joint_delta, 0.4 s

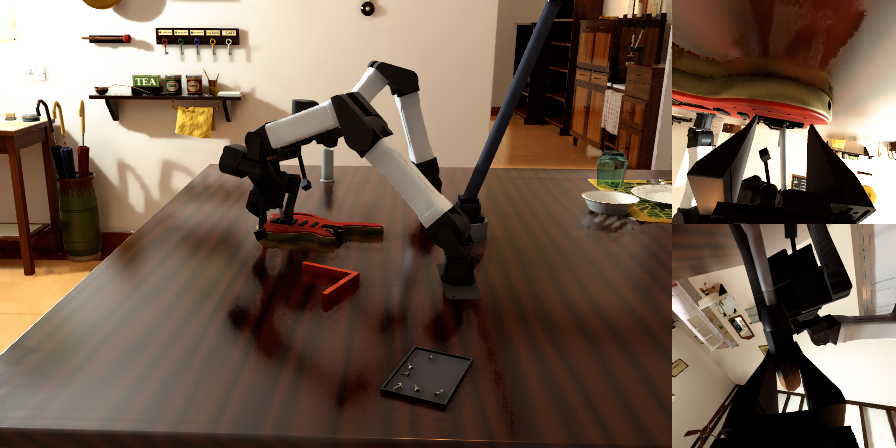R joints 14 17 122 -52 37 14, 483 -47 937, 39 92 3, -90 37 20, 27. L joints 24 46 65 59 41 -77, 466 12 797, -20 -73 -65, 96 -26 0, 66. Camera 263 1599 1262, 4 -96 -28, -100 -4 1

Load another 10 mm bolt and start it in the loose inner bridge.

R500500500500500500489 L500500500500500500501
